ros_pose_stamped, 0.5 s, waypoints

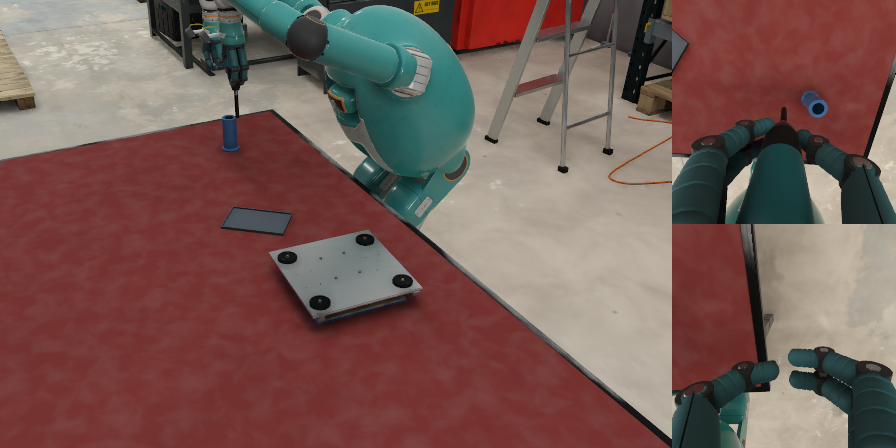R 385 -347 139, 0 0 -100, 0 -100 0, 8, tips 0 -13 129, 12 12 130, -12 12 130. L 459 -19 231, -1 2 -100, 0 -100 -2, 22, tips 0 20 145, 12 -18 146, -12 -21 146. Base. Camera 1139 1712 913, -43 -74 -52, -87 49 2
right_pose: {position: {x: 0.3847, y: -0.3469, z: 0.1388}, orientation: {x: -1.000, y: 0.001, z: 0.000, w: 0.001}}
right_gripper: {position: 0.0078}
right_thumb: {thumb_x: 0.0000, thumb_y: -0.0130, thumb_z: 0.1292}
right_index: {index_x: 0.0115, index_y: 0.0117, index_z: 0.1303}
right_middle: {middle_x: -0.0115, middle_y: 0.0119, middle_z: 0.1304}
left_pose: {position: {x: 0.4588, y: -0.0187, z: 0.2308}, orientation: {x: -1.000, y: 0.000, z: 0.007, w: 0.008}}
left_gripper: {position: 0.0215}
left_thumb: {thumb_x: 0.0000, thumb_y: 0.0195, thumb_z: 0.1453}
left_index: {index_x: 0.0115, index_y: -0.0175, index_z: 0.1459}
left_middle: {middle_x: -0.0115, middle_y: -0.0206, middle_z: 0.1460}
base: {forward: 0.0000, left: 0.0000, turn_left: 0.000}

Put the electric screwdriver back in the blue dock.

right_pose: {position: {x: 0.3847, y: -0.3467, z: 0.1388}, orientation: {x: -1.000, y: 0.001, z: 0.000, w: 0.002}}
right_gripper: {position: 0.0079}
right_thumb: {thumb_x: 0.0000, thumb_y: -0.0123, thumb_z: 0.1293}
right_index: {index_x: 0.0115, index_y: 0.0112, index_z: 0.1302}
right_middle: {middle_x: -0.0115, middle_y: 0.0118, middle_z: 0.1303}
left_pose: {position: {x: 0.4563, y: -0.0847, z: 0.2289}, orientation: {x: -1.000, y: 0.000, z: 0.007, w: 0.008}}
left_gripper: {position: 0.0070}
left_thumb: {thumb_x: 0.0000, thumb_y: -0.0124, thumb_z: 0.1288}
left_index: {index_x: 0.0115, index_y: 0.0045, index_z: 0.1362}
left_middle: {middle_x: -0.0115, middle_y: 0.0084, middle_z: 0.1328}
base: {forward: 0.0000, left: 0.0002, turn_left: 0.000}
